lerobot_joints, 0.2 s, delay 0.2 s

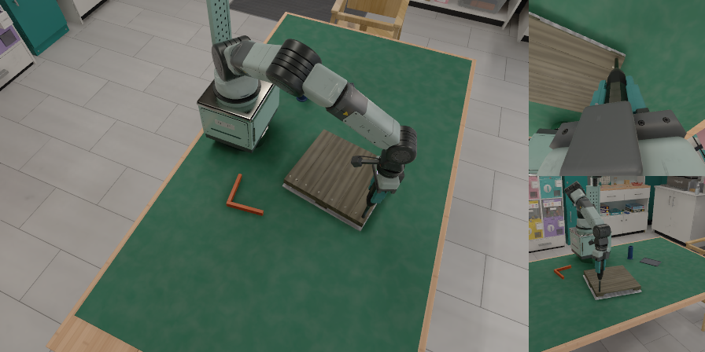R joints 40 55 40 82 -40 59 -13, 538 -203 191, -3 -3 -100, 39 -92 1, 34. Camera 463 -848 1108, -23 51 -83, 91 41 0
{"j1.pos": 40.4, "j2.pos": 55.0, "j3.pos": 39.6, "j4.pos": 82.2, "j5.pos": -40.3, "j6.pos": 58.6, "j7.pos": -13.5, "grip.pos": 36}

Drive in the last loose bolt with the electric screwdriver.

{"j1.pos": 34.8, "j2.pos": 52.4, "j3.pos": 29.3, "j4.pos": 82.2, "j5.pos": -31.1, "j6.pos": 54.9, "j7.pos": -18.9, "grip.pos": 26}
